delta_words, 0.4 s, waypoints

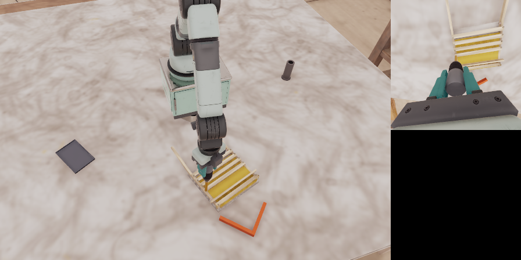R 41 816 487, 0 100 1, 78 0 62, 36. Camera 1010, 0 78 62, 100 0 0

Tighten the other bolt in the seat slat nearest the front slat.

R left 2 down 2 tipaway 0 close 36
